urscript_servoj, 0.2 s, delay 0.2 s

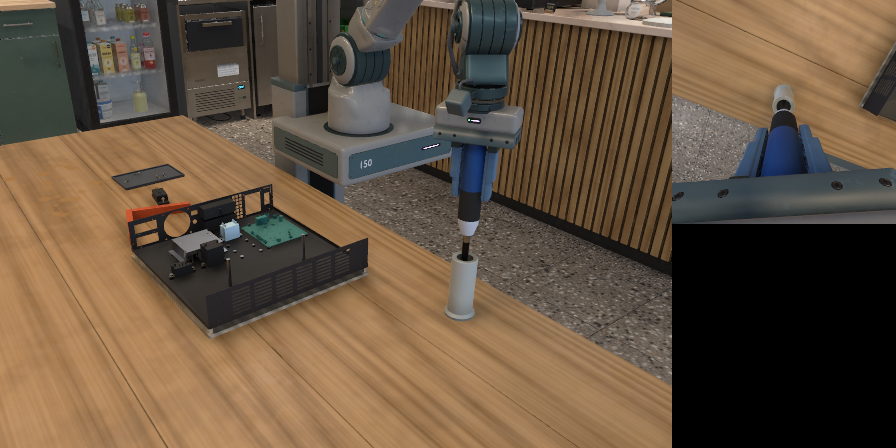R joints 4 42 -30 79 22 65 25, 611 -231 972, 1 -1 -100, -89 -46 -1, 32. Torso joints 501. Base. Camera 1146 -868 1304, -72 54 -43, 59 81 0
servoj([0.0748, 0.7345, -0.5269, 1.3739, 0.3834, 1.1269, 0.4410])
rq_move(180)
set_torso([0.501])
set_base([0.000, 0.000, 0.0000])

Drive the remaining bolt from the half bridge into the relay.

servoj([0.0735, 0.6806, -0.5428, 1.2934, 0.3500, 1.2535, 0.4688])
rq_move(203)
set_base([0.000, 0.000, 0.0004])
